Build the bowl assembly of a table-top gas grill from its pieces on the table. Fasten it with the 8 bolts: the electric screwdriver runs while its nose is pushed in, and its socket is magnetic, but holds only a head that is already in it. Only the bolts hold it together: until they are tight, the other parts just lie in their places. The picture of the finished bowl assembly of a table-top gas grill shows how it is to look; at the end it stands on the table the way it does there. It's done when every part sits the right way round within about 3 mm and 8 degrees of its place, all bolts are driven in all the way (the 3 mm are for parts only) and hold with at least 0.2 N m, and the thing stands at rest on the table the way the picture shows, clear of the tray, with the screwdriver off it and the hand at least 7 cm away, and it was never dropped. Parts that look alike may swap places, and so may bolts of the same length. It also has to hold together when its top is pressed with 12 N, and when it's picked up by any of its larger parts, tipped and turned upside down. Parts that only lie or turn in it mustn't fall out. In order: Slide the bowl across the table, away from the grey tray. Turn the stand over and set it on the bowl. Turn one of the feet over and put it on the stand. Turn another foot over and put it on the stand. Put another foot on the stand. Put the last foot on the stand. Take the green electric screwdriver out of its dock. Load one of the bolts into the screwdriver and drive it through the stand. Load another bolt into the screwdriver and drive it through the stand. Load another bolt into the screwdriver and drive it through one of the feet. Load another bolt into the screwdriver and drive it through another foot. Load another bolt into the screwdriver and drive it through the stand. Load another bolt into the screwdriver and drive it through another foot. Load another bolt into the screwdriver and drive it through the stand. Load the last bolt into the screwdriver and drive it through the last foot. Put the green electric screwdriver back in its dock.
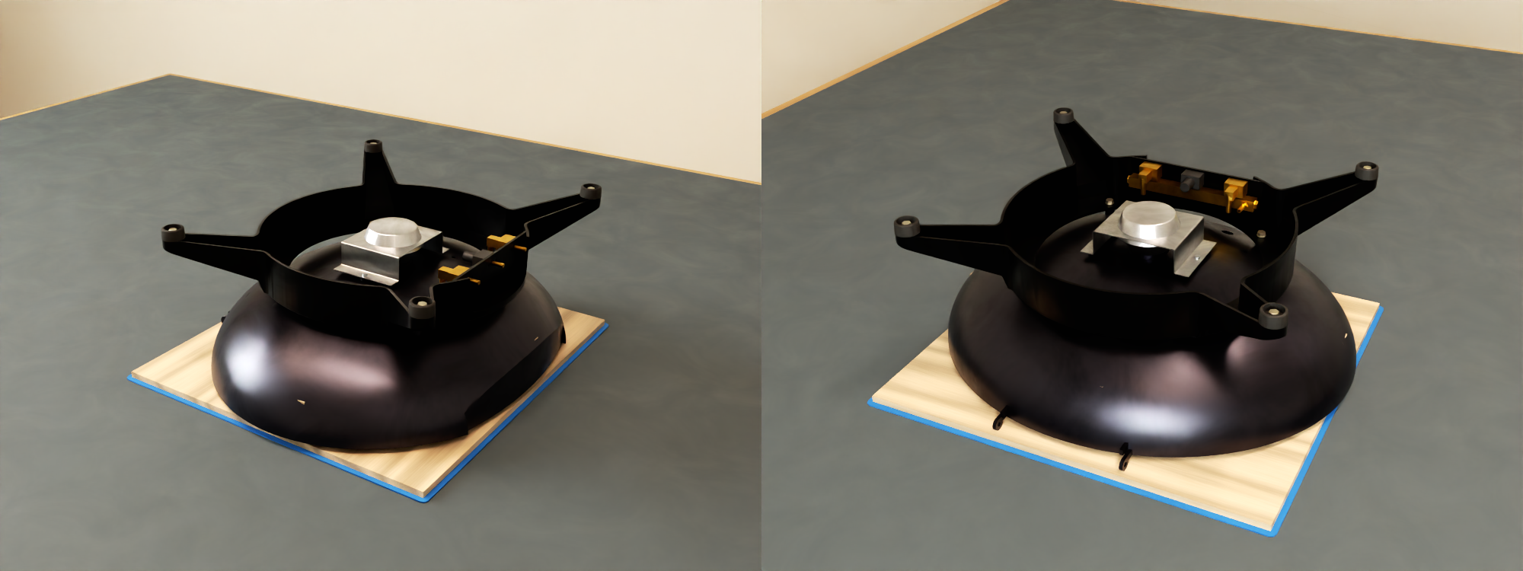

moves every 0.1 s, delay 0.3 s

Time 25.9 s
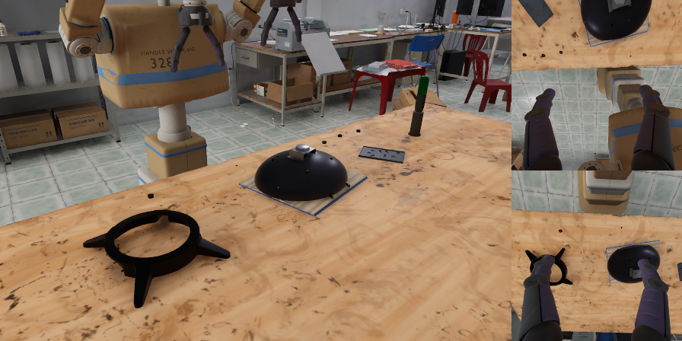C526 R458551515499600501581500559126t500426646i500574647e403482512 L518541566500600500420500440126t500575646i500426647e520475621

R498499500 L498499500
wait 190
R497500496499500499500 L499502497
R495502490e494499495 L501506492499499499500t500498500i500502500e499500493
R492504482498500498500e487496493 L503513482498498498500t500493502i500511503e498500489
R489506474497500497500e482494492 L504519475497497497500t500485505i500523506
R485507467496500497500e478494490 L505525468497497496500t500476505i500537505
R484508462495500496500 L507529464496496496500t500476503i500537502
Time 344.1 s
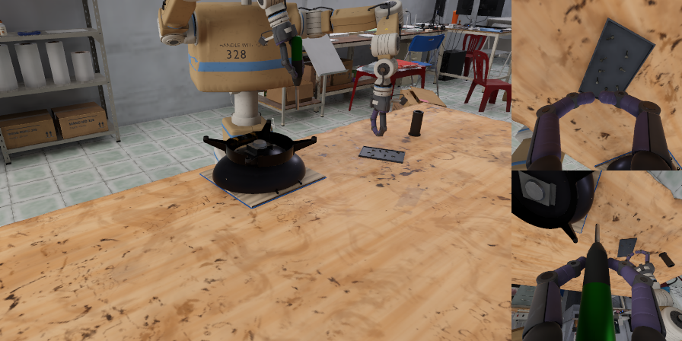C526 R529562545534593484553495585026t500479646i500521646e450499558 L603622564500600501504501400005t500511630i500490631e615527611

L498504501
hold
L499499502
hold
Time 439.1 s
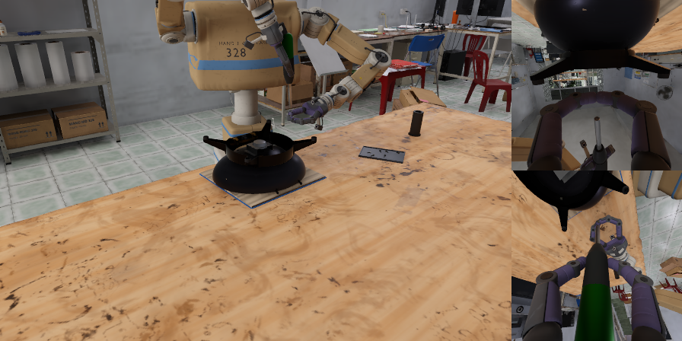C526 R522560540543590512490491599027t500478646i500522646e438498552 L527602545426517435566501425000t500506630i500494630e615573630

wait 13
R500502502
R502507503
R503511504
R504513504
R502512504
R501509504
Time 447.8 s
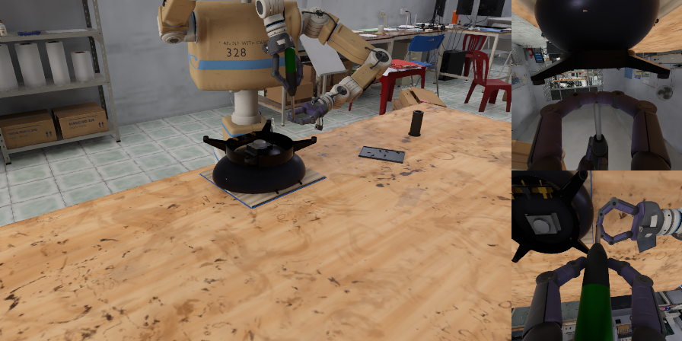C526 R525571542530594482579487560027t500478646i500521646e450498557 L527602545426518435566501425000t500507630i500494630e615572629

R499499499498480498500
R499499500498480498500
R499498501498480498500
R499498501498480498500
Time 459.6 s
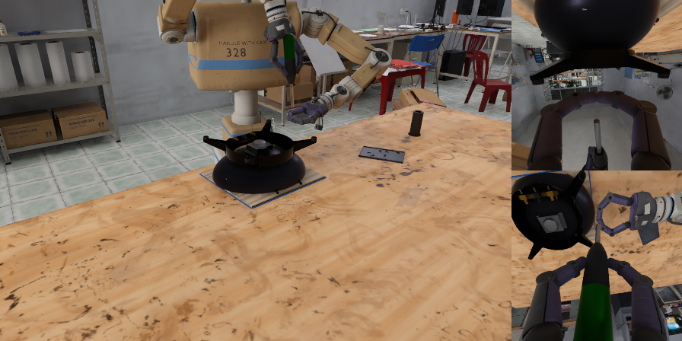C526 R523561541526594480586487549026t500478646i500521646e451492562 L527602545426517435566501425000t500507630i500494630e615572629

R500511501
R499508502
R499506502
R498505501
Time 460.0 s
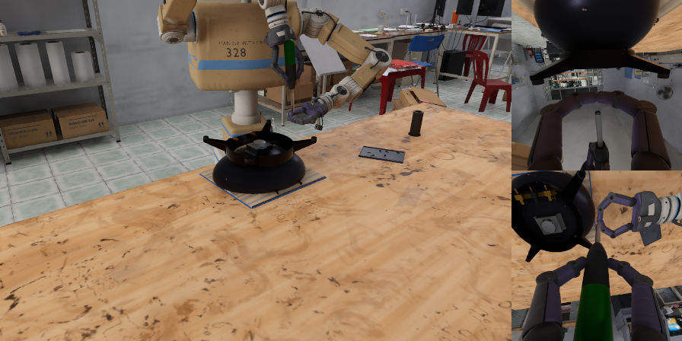C526 R524566541526594480586487549026t500478646i500521646e452494561 L527602544426517435566501425000t500507630i500494630e615572629

R499504501
R499503501
R499502502
R498502502
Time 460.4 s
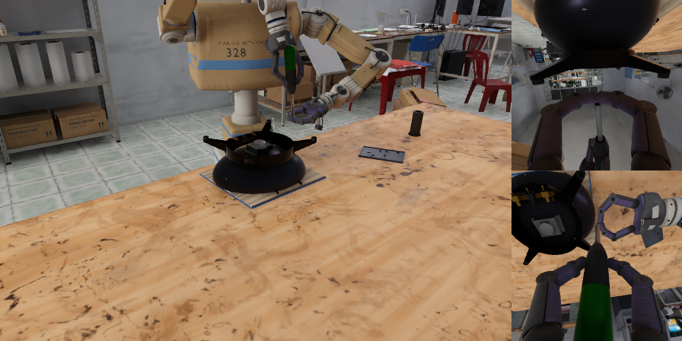C526 R524569541526594480586487549026t500478646i500521646e452496560 L527602545426517435566501425000t500507630i500494630e615572629

R498501502
hold
hold
hold
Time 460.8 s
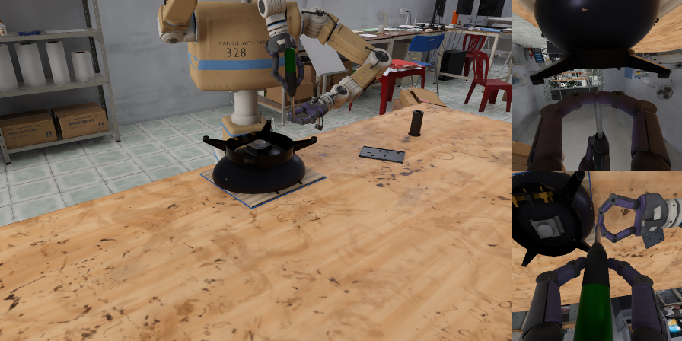C526 R524571541526594479586487549026t500478646i500521646e452497559 L527602545426518435566501425000t500507630i500494630e615572629

hold
hold
hold
R498500501
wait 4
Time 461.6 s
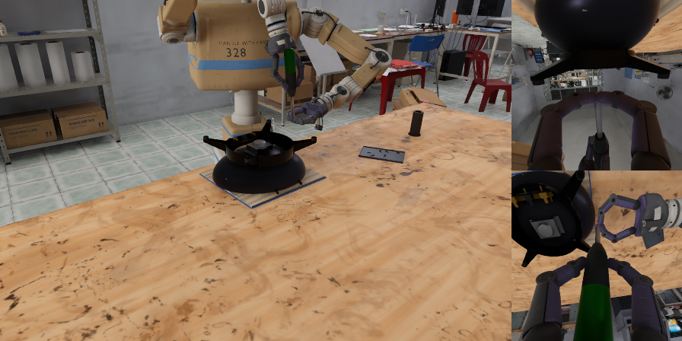C526 R524571541526594479586487549026t500478646i500521646e452497559 L527602545426518435566501425000t500507630i500494630e615572629

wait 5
R499499501
R500498501
R499498502500494499500
R499498502499486498500
R498498501498482498500
R498498500498481498500
R498498499498480497500 L499498501
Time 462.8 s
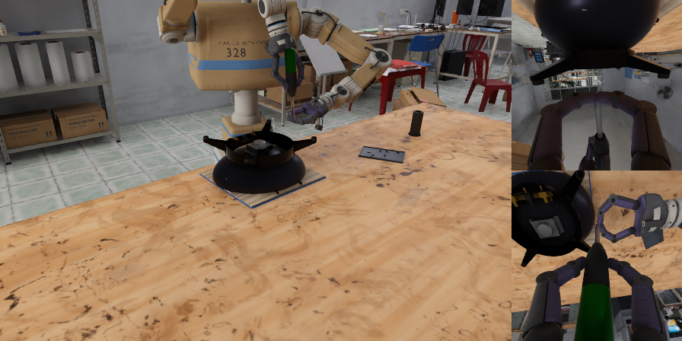C526 R525571541526594480586487549026t500478646i500521646e452497559 L527602545426517435566501425000t500507630i500494630e615572629

R498499499498479497500
R498499499499480497500e489502494
R498498500499480498500
R499497501498480497500
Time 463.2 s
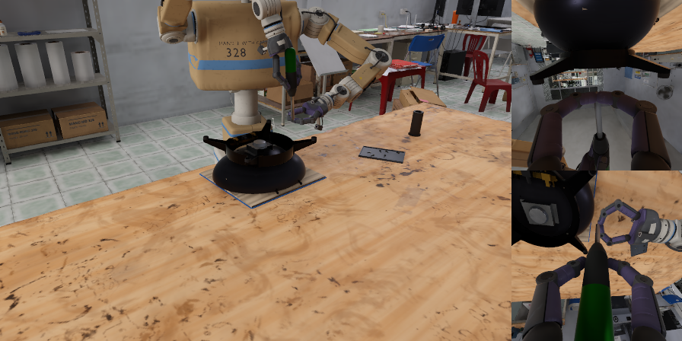C526 R525571541534593486568486572026t500478646i500521646e446498556 L527602545426517435566501425000t500507630i500494630e615572629

R499498501498480497500
R499498501498480497500
R498498501498480497500
R497498501498481497500
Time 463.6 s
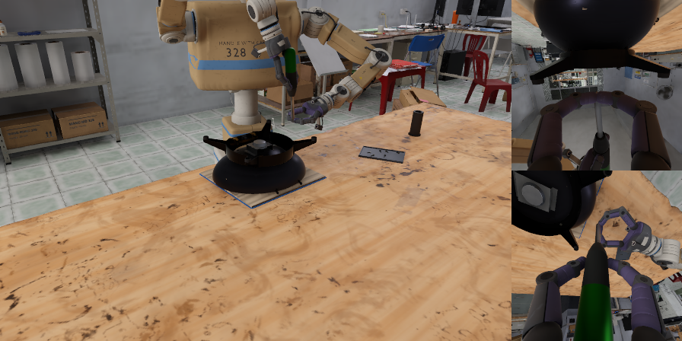C526 R525571541539592493547486587026t500478646i500521646e441498553 L527602545426517435566501425000t500507630i500494630e615572629

R497498501498480497500
R497498500498480498500
R498498499498480498500
R499499500498486498500
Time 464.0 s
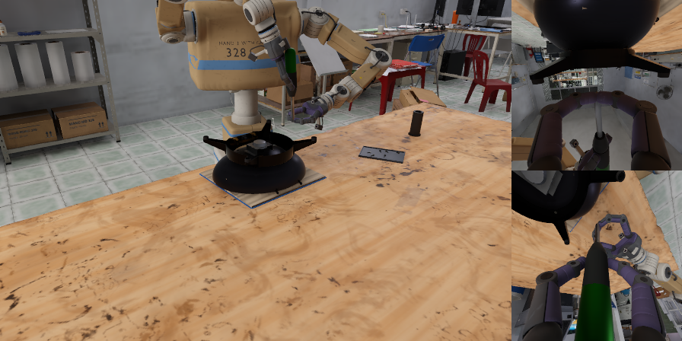C526 R525571541544590504517488598026t500478646i500521646e439500552 L527602545426517435566501425000t500507630i500494630e615572629

hold
R499499501
R499498501500500500500
hold
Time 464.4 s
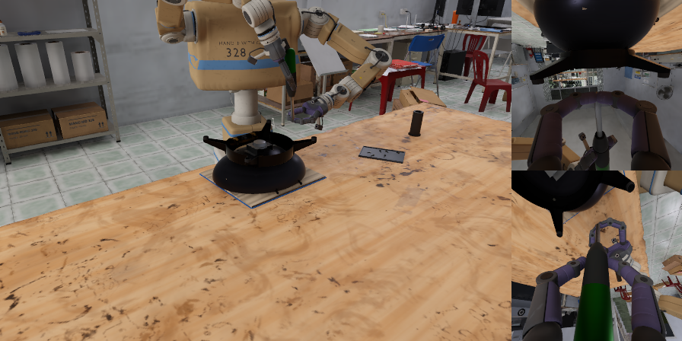C526 R524571541544589513491490599026t500478646i500521646e439501551 L527602545426517435566501425000t500507630i500494631e615572629

hold
hold
hold
hold
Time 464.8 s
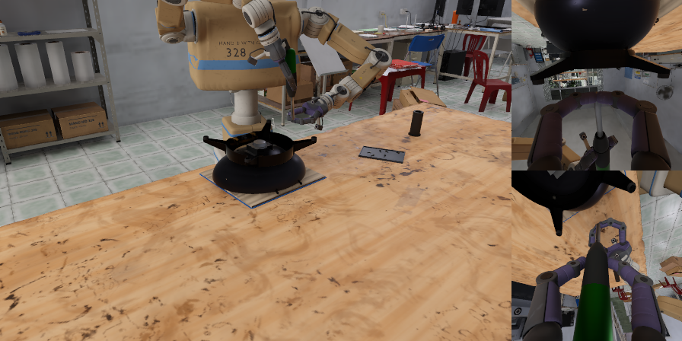C526 R525571541544589513490490599026t500478646i500521646e439501551 L527602545426517435566501425000t500507630i500494631e615572629

R498496501
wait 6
R498497501
hold
hold
R498497501
hold
hold
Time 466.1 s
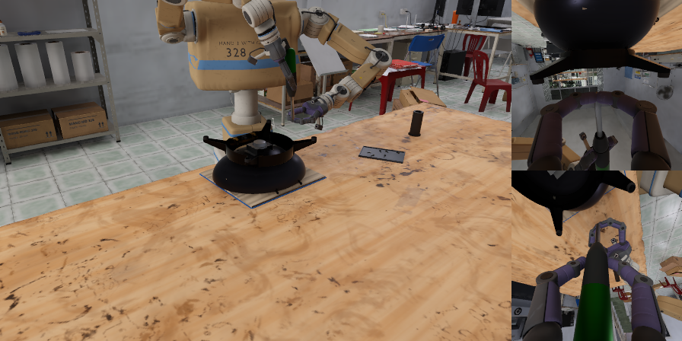C526 R524571541544589513490490599026t500478646i500521646e439501551 L527602545426517435566501425000t500507630i500494631e615572629

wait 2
Lt500496497i500504498
Lt500501500i500500501
Lt500503500i500498500
Lt500505500i500495500
Lt500503500
Lt500502500
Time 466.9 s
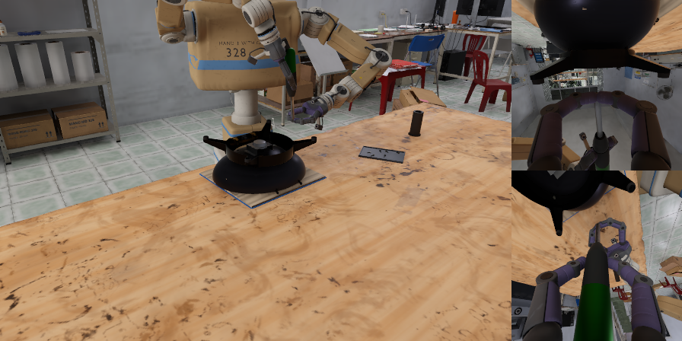C526 R524571541544589513490490599026t500478646i500521646e439501551 L527602545426518435566501425000t500507630i500494631e615572629

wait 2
R498497501
R498495501
R498492501
R498490500
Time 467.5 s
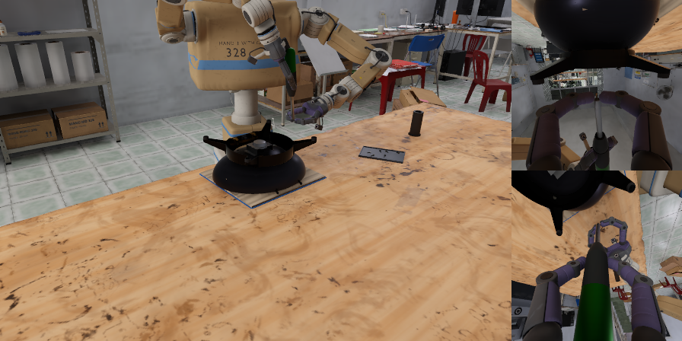C526 R524571541544589513490490599026t500478646i500521646e439501551 L527602545426517435566501425006t500512630i500489631e615572629

R498489500
R498488500
R498490500
R498493500
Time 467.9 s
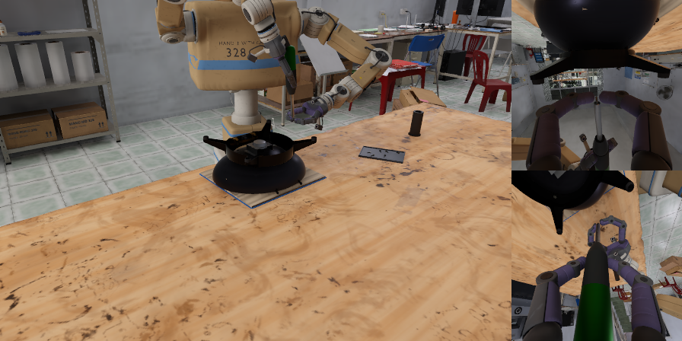C526 R524569541544589513490490599026t500478646i500521646e438500552 L527602545426517435566501425006t500512630i500489631e615572629

Ri500462479
hold
hold
hold
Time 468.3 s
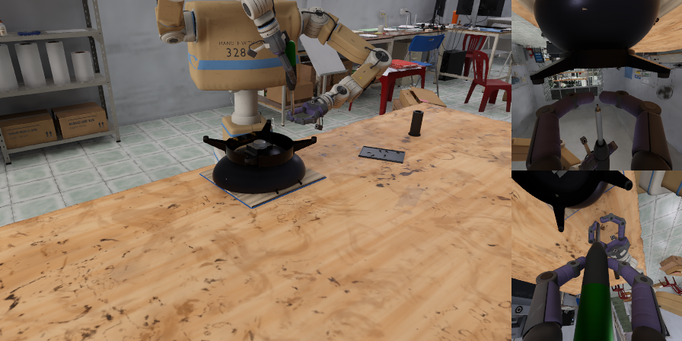C526 R524566541544589513490490599026t500478646i500521646e439498553 L527602545426517435566501425006t500512630i500489631e615572629

hold
hold
hold
hold
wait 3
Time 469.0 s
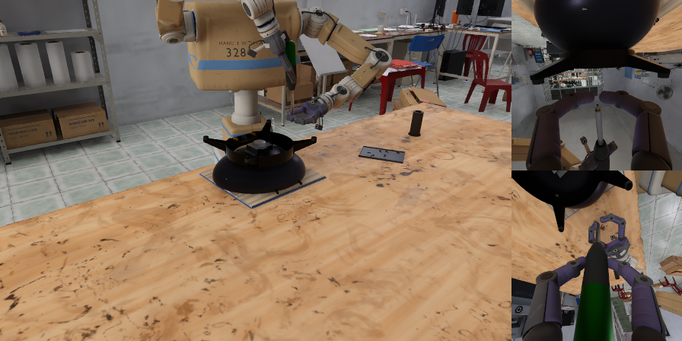C526 R524566541544589513490490599026t500478646i500521646e439498553 L527602545426517435566501425006t500512630i500489631e615572629

hold
hold
hold
hold
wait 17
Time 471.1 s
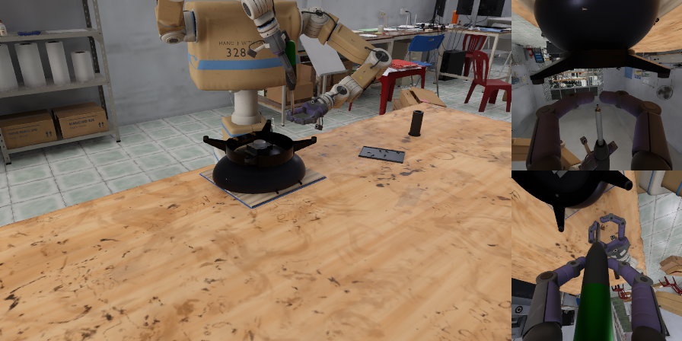C526 R524566541544589513490490599026t500478646i500521646e439498553 L527602545426517435566501425006t500512630i500489631e615572629

hold
hold
hold
hold
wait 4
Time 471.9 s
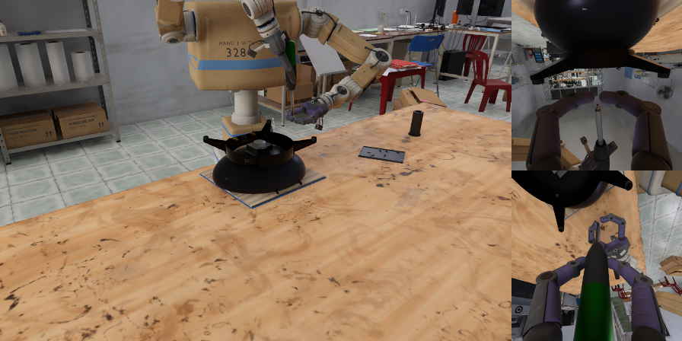C526 R524566541544589513490490599026t500478646i500521646e439498553 L527602545426517435566501425006t500512630i500489631e615572629

hold
hold
hold
hold
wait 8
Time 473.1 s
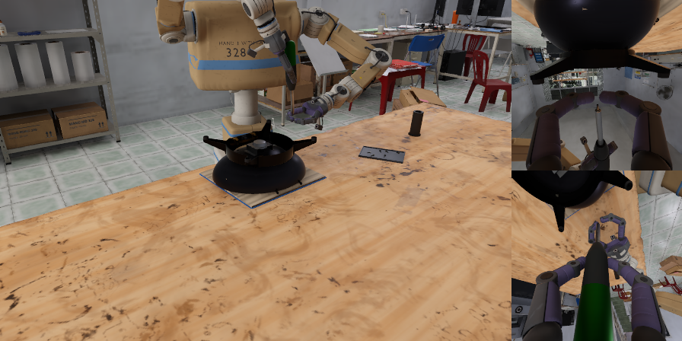C526 R524566541544589513490490599026t500478646i500521646e439498553 L527602545426517435566501425006t500512630i500489631e615572629

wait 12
R497497500 L501499502
R495496499 L504498505500500499500
R490494498499501501500 L510498508499502497500
R483494496499503501500 L516499510499505495500
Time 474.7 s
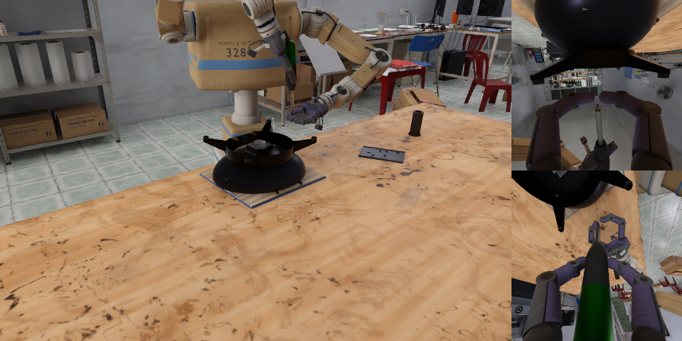C526 R524566541544589513490490599026t500478646i500521646e439498553 L527602545426517435566501425006t500512630i500489631e615572629

R475495492498504502500 L524501510498509490500
R468497489498505502500e478493500 L531502509497514485500
R464499487498505503500 L536504507497517482500
R462501487498506503500 L537505506497519480500
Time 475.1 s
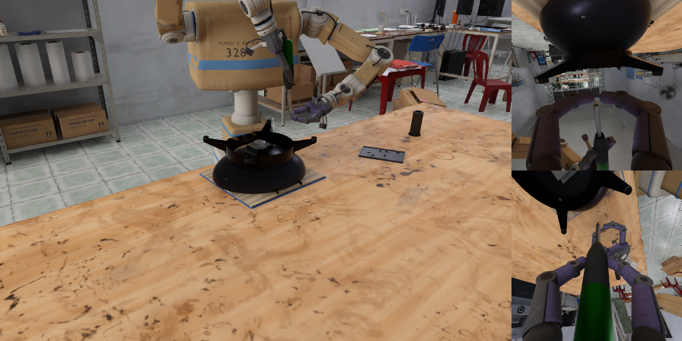C526 R521564539544589512491491599026t500478646i500521646e436497553 L531602547425520437564498423006t500512630i500489631e618569632

R461501487497506503500 L538506505497520479500
R461501487497506503500 L538506505497521478500
R460500487497506503500 L538507506497521478500
R462501487498506503500 L537507506497521478500
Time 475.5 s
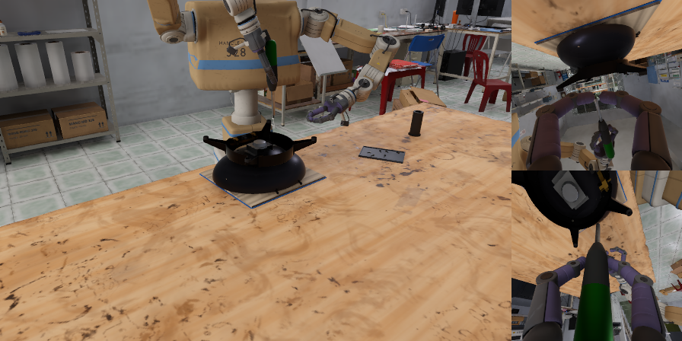C526 R509565535542591507498493600026t500478646i500521646e425495553 L543604550420533450547484413006t500512630i500489631e623557632

R463501487498505503500e479498504 L538506505497521478500
R465502487498505503500 L537505505497520478500
R469506489498505502500 L537505505497520478500
R474509492498504502500 L538506506497521477500
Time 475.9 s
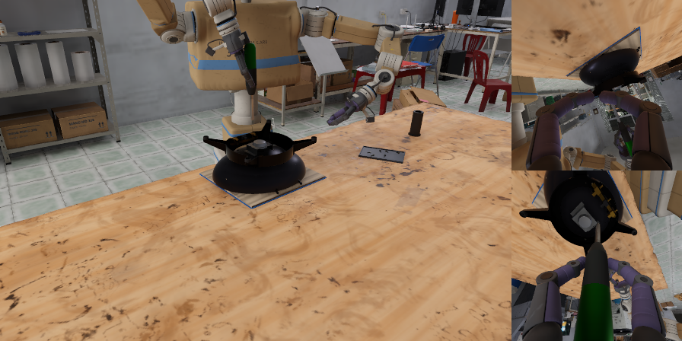C526 R492566528538592499508498600026t500478646i500521646e413495553 L561609553422557473510468406006t500512630i500489631e623547626

R483513495 L539506506497521477500
R491515498499501501500 L538507506497521477500
R497513500 L537507506497520477500
R499509501 L537508506497520477500
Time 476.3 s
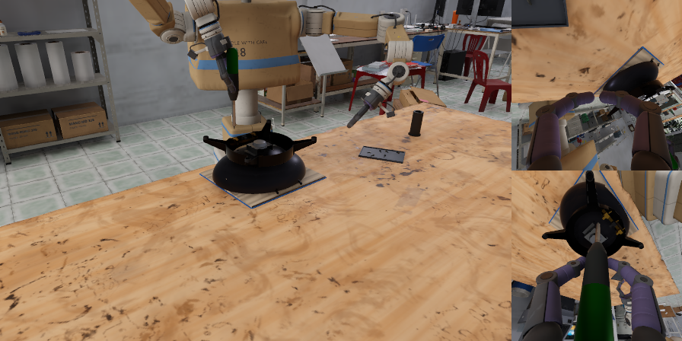C526 R479569523535593494515501599026t500478646i500521646e405495554 L577612555437577489474466410006t500512630i500489631e620536617

R499504501 L537508506497521477500
L536508506497521478500
L534509507496520479500e495499494
Re502499500 L531511507496518480500
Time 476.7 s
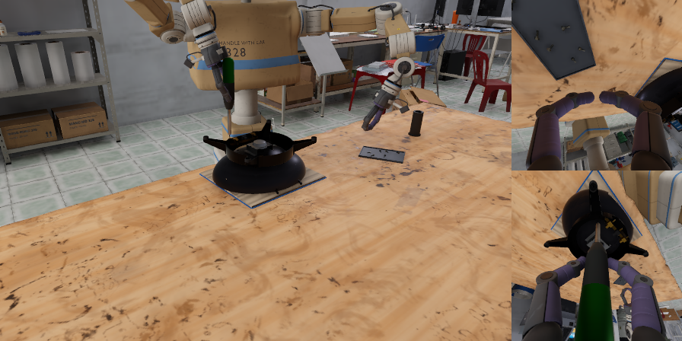C526 R477575522534594493516502599026t500478646i500521646e404498553 L593616558461592499441475423006t500512630i500489631e615528610

L525513506497514484500
L519515505499510488500
L511509502499506492500
L504508502
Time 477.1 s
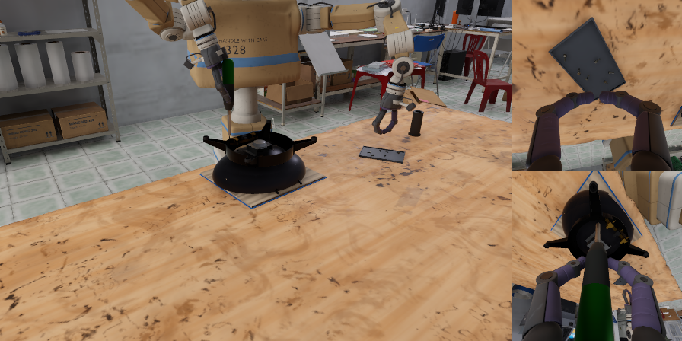C526 R477575522535594493516502599026t500478646i500521646e404497553 L608620560489599501418491444006t500512630i500489631e614526609

L500504502
hold
L499499501
hold
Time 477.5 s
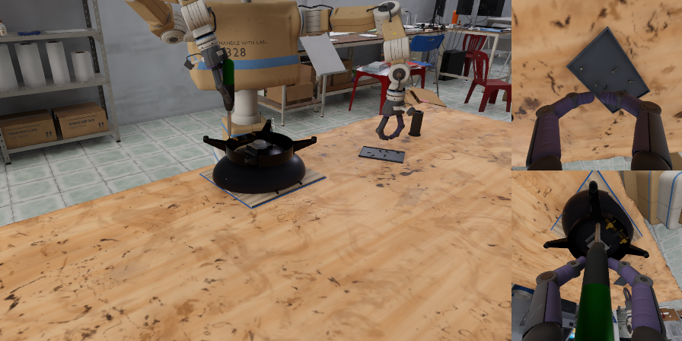C526 R477576522534594493516502599026t500478646i500521646e404498553 L614625561500600500412500452006t500512630i500489631e614529608

hold
hold
hold
hold
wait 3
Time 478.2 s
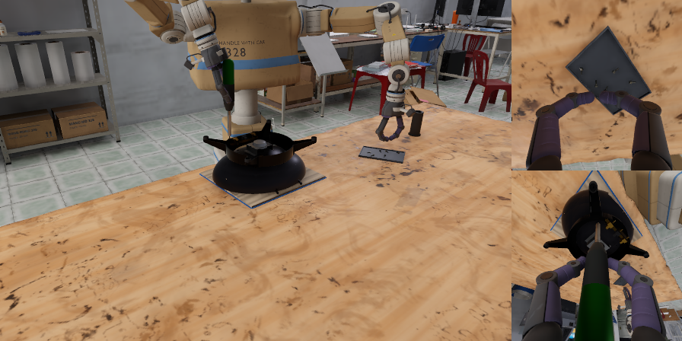C526 R477576522534594493516502599026t500479646i500521646e404498553 L614626561501600500412501452006t500512630i500489631e614529608

hold
hold
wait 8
R499499502
R500502502
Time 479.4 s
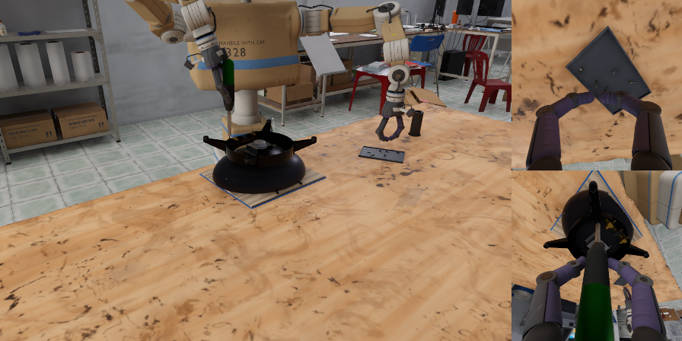C526 R477576522534594493516502599026t500479646i500521646e404498553 L614626561501600500412501452006t500512630i500489631e614529608

R501506502
R501510502
R501512503
R500513503
